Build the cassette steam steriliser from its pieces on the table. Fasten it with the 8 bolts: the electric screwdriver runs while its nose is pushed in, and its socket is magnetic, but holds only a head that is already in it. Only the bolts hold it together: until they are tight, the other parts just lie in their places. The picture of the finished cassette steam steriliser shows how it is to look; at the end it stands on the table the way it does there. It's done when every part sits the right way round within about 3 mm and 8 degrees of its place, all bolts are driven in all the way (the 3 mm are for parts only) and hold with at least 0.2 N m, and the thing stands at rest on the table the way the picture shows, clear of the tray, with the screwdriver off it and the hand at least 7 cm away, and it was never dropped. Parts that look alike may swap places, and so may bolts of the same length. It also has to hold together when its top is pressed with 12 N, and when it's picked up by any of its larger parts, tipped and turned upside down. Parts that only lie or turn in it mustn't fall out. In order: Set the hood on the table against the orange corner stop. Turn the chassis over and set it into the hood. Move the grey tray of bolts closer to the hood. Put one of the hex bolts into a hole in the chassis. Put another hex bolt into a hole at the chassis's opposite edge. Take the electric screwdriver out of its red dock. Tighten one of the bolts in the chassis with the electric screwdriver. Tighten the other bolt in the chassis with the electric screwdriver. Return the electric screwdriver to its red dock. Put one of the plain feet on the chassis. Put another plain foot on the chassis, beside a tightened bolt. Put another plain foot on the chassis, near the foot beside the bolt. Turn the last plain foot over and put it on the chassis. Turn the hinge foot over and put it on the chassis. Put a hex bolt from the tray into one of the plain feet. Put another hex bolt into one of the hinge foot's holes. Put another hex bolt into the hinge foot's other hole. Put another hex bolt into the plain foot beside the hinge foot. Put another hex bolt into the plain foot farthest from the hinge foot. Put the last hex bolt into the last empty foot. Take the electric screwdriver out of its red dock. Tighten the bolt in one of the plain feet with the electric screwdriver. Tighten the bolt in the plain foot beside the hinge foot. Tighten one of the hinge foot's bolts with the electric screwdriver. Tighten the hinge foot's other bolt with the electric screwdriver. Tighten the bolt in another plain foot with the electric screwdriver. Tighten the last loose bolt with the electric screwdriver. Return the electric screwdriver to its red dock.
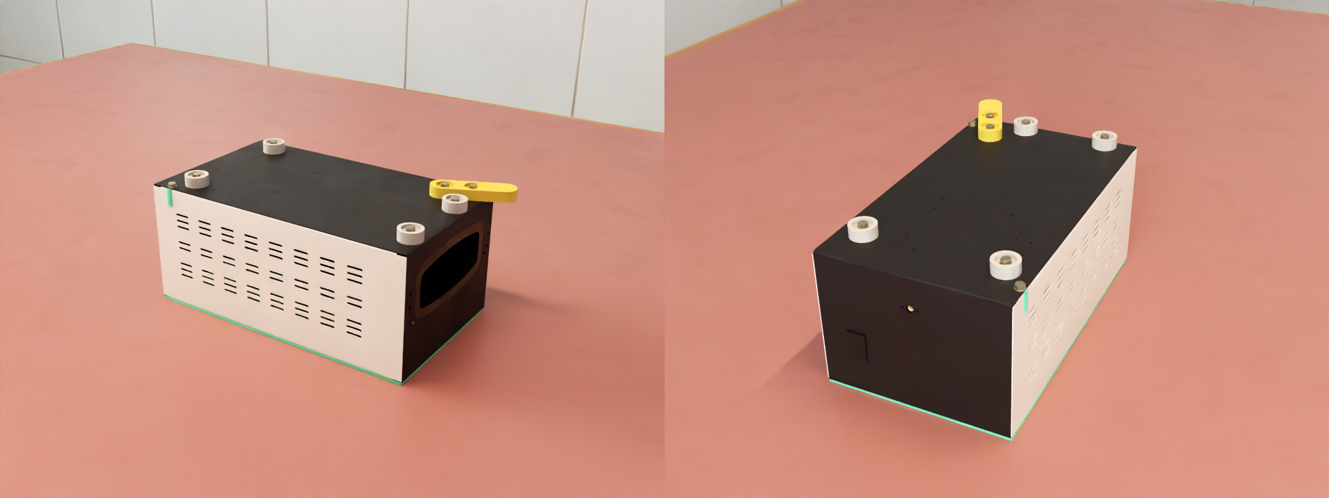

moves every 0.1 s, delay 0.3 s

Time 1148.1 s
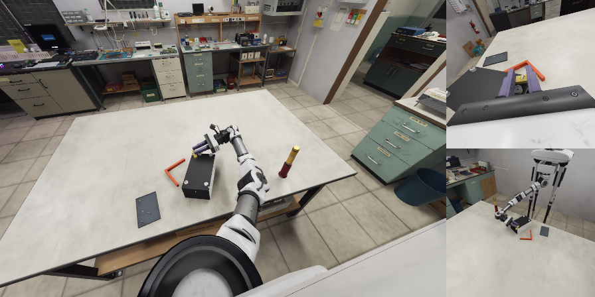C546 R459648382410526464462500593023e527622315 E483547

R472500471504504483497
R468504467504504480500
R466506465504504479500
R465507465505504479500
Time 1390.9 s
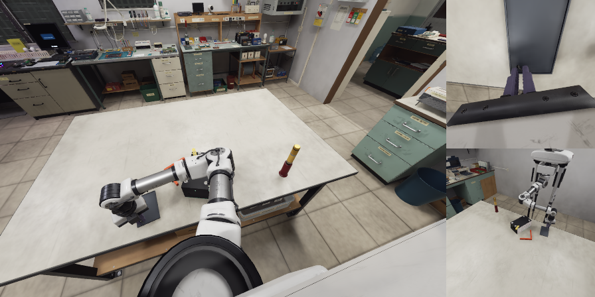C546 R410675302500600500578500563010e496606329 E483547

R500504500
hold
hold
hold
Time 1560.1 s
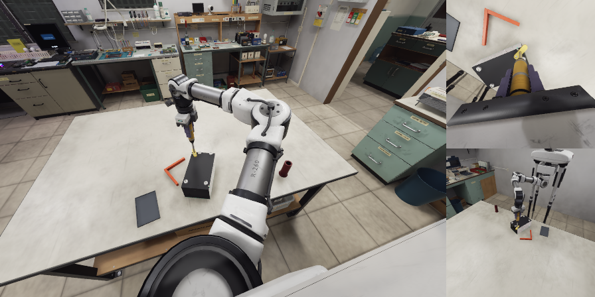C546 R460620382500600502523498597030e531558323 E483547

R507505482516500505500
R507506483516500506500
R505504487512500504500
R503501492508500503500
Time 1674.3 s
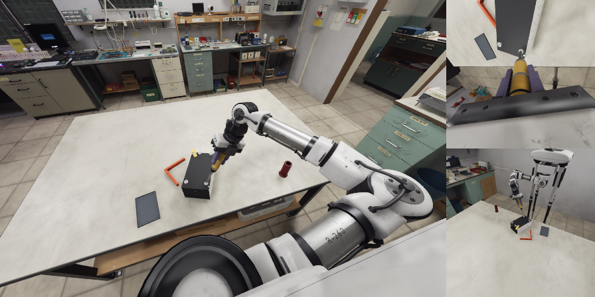C546 R494620340461592489587540528030e577569278 E483547

R546488513500508494500
R548491513500508493500
R550493512500508493500
R550495512500508493500
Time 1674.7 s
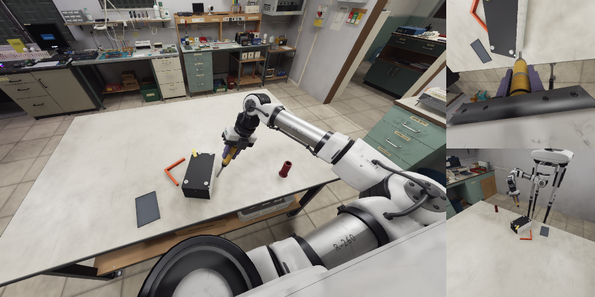C546 R509614344467594492592534520030e578563273 E483547

R550496513500508493500
R550497513500508493500
R550498513500508493500
R550499513501508493500
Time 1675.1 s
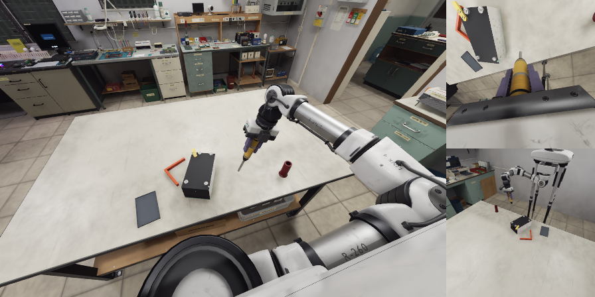C546 R530611349476597495597524509030e579559268 E483547

R551500513501508493500
R551501512500509493500
R550502513500509493500
R548503512500508493500
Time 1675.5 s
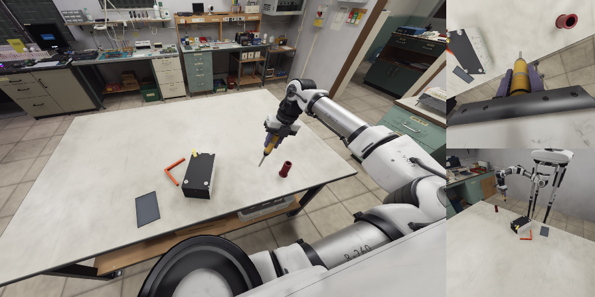C546 R552611355486599498599514497030e578557268 E483547

R542505511501506493500
R534505509501505495500
R523504507500504496500
R513503504
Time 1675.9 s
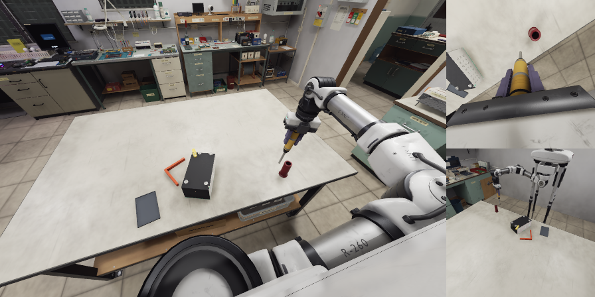C546 R573612360495600499599505485030e577557271 E483547

R504501502500501499500
hold
hold
hold
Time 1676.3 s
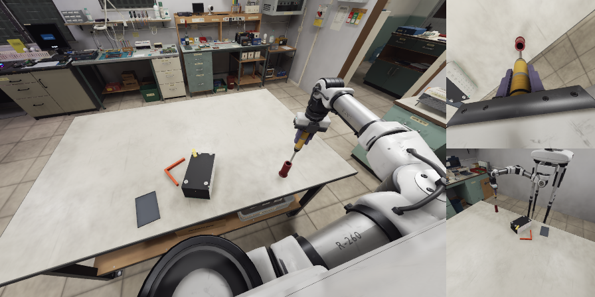C546 R582614363500600499598500480030e577557273 E483547

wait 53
R500500500
R501501501
R501503503
R500506505
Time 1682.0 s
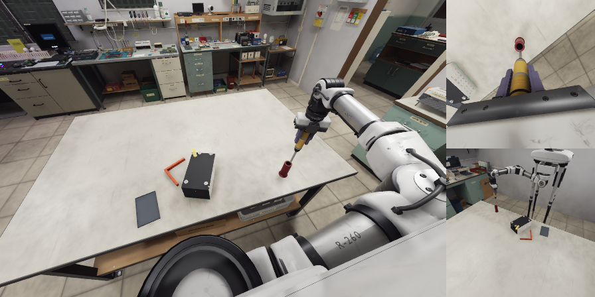C546 R582614363500600499598500480030e577558273 E483547

R500510506501500499500
R501514506
R501519504
R500522503
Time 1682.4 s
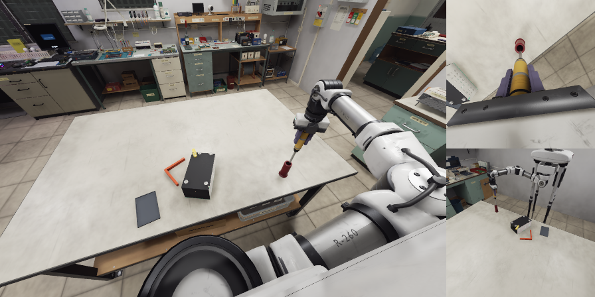C546 R582617365500600500598500480030e576559274 E483547

R500524501
R500526500
R500526500
R500523500
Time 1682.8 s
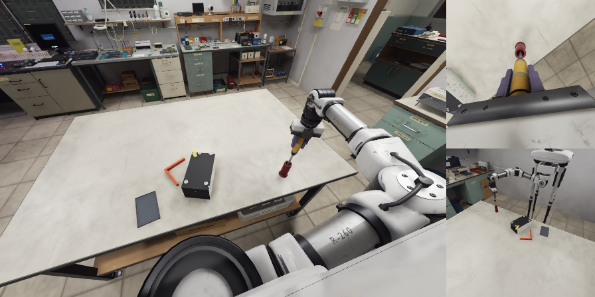C546 R582627366500600500598500480030e577564276 E483547

R500517499
R500510499
R500505500
R500502500
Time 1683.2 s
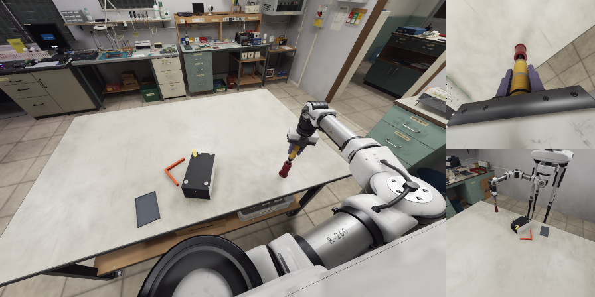C546 R582637366500600500598500480030e577569276 E483547

hold
hold
hold
hold
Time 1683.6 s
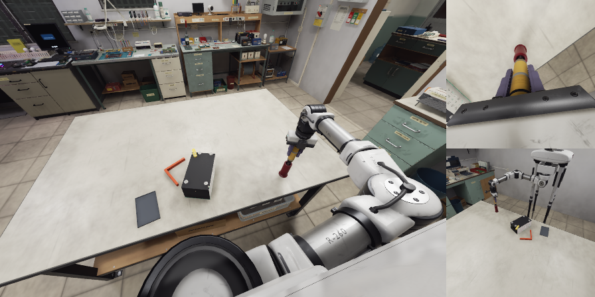C546 R582639366500600500598500480030e577570276 E483547

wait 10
R500501500
R500503500
R500504500
R500504500
R500504500
R500504500
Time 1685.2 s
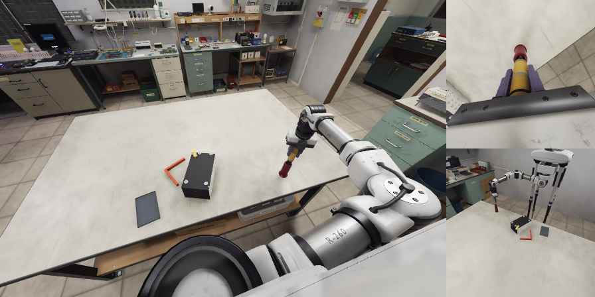C546 R582640366500600500598500480030e578570276 E483547

R500504500
R499504500
R499504500
R500503500
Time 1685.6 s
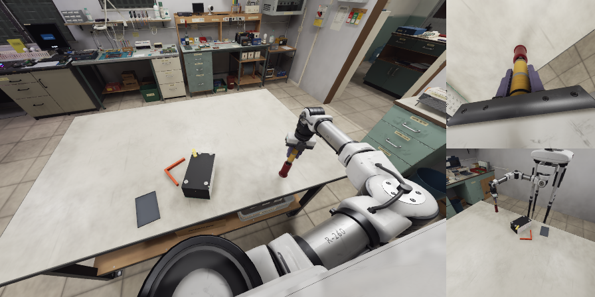C546 R582642366500600500598500480030e578571276 E483547

R500502499
R500502499
R500502500
R500503500
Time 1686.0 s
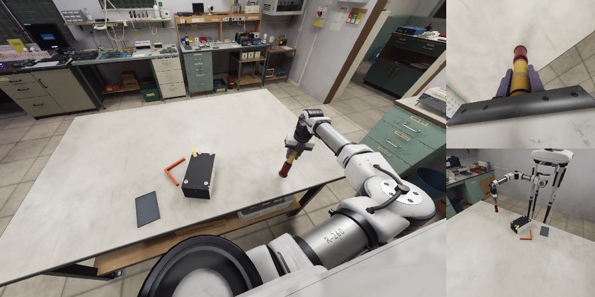C546 R582644366500600500598500480030e578572276 E483547

R500503500
R500499500
hold
hold
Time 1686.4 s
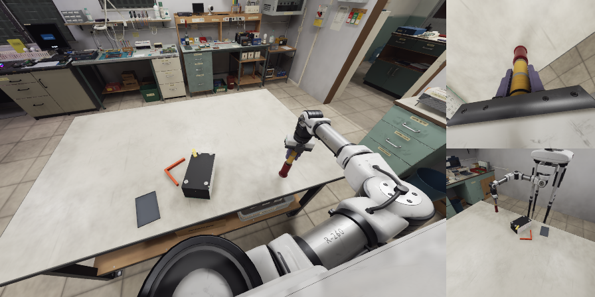C546 R582645366500600500598500480030e578573277 E483547

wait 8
R500499500500500500522
R500500500
hold
hold
hold
hold
hold
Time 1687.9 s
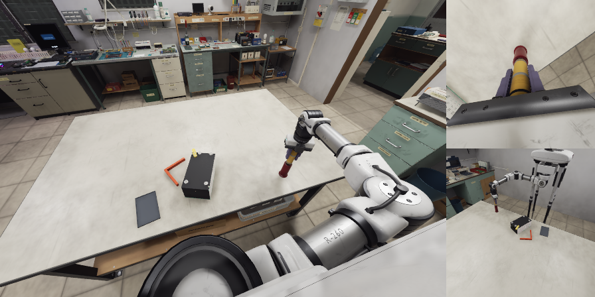C546 R582644366500600500598500480036e578572277 E483547

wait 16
R500498500
R500495500
R501489500
R501483500
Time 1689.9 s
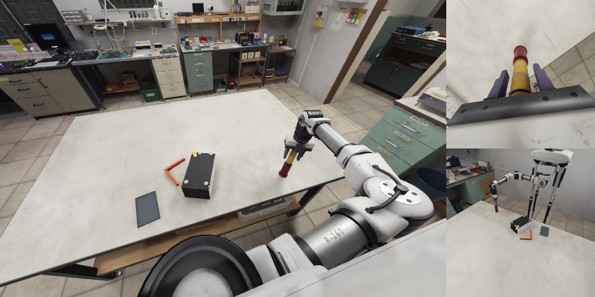C546 R582644366500600500598500480052e578572277 E483547

R500476500
R499470500
R499467500
R500467501
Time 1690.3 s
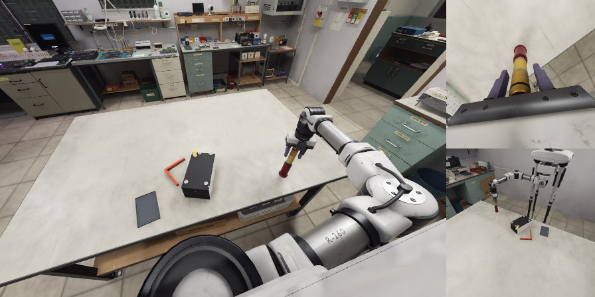C546 R582637366500600500598500480052e577569276 E483547

R501469500
R500472500
R500478500
R500485500
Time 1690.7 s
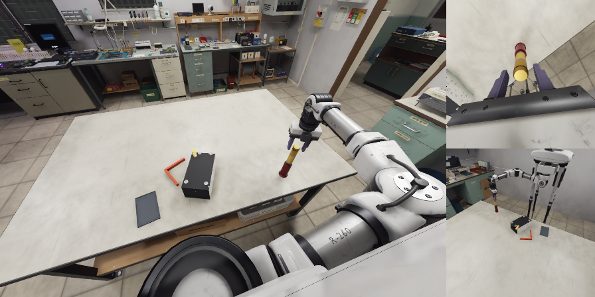C546 R582625366500600500598500480052e577562276 E483547

R500492500
R500497500
hold
hold
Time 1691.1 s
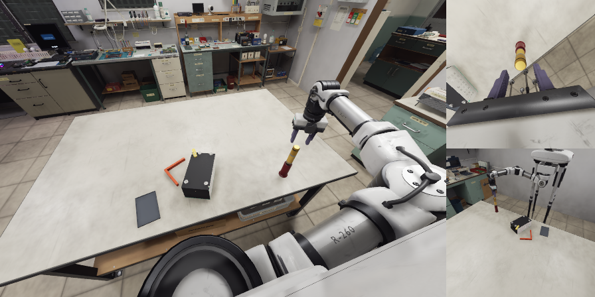C546 R582616366500600500598500480052e576558276 E483547

hold
hold
hold
hold
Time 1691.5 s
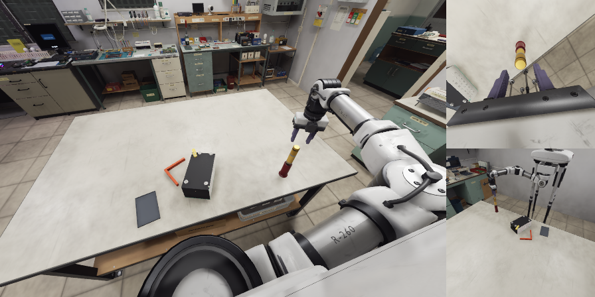C546 R582616366500600500598500480052e576558276 E483547

hold
hold
hold
hold
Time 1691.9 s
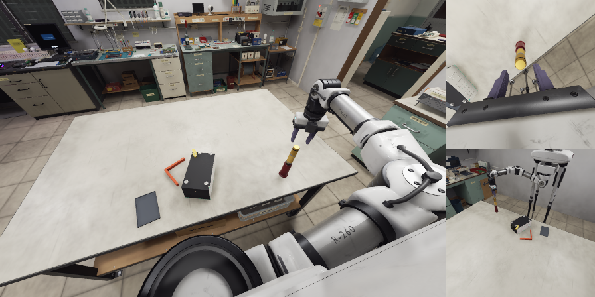C546 R582616366500600500598500480052e576558276 E483547

hold
hold
hold
hold
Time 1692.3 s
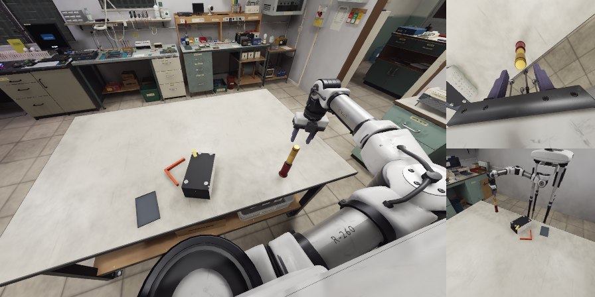C546 R582616366500600500598500480052e576558276 E483547

done
